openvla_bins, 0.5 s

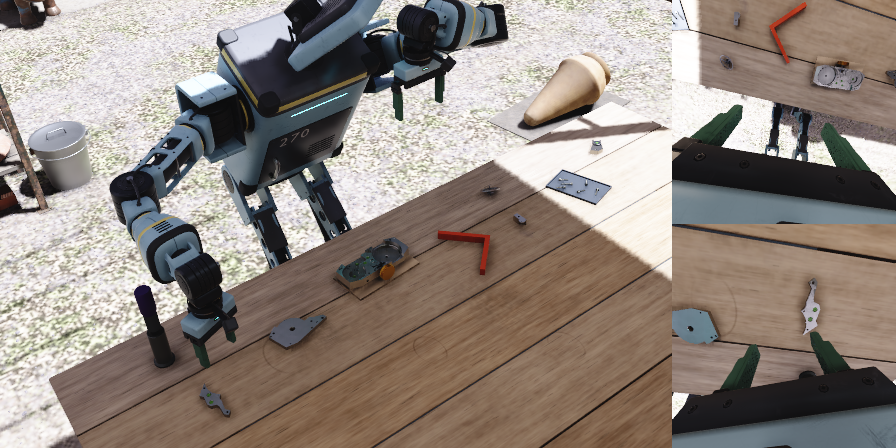R -247 261 1619, 8 78 63, -57 55 -61, 71. L 197 -278 1829, 9 78 62, -82 41 -40, 110. Base. Camera 1288, -8 -78 -62

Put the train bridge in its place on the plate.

116 162 115 133 180 169 151 128 128 128 128 128 128 255 128 128 128
